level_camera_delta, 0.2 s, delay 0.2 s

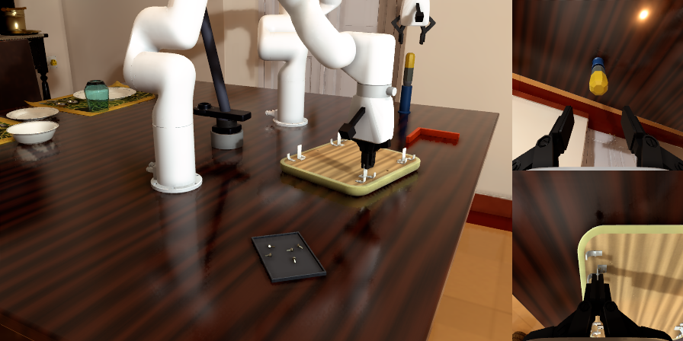R 265 375 1073, 0 100 -1, -70 1 72, 0. L 581 177 1855, 0 100 -1, -99 0 11, 66. Camera 454, 0 35 93, 100 0 0

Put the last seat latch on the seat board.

R500504500500500500499 L500500500
